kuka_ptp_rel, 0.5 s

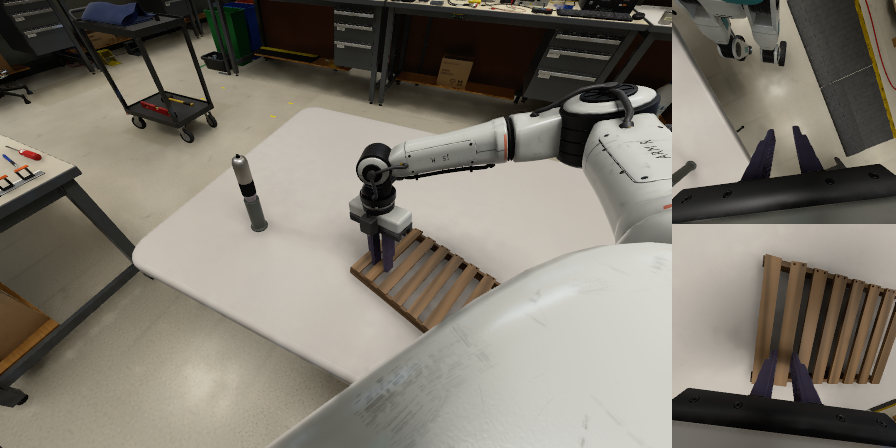R joints 82 58 -107 99 -91 78 118, 389 -330 43, -21 -4 -98, -95 -23 22, 24. L joints 108 61 -92 117 -76 98 -107, 386 263 281, 0 0 -100, -26 96 0, 33. Torso joints 380. Base. Head -32 48. Camera 137 -42 587, 57 -35 -74, -53 -85 0

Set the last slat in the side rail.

R: PTP_REL {A1 -0.17, A2 -0.40, A3 0.07, A4 -0.71, A5 0.28, A6 0.22, A7 -0.26}
R: GRIP(38.7)
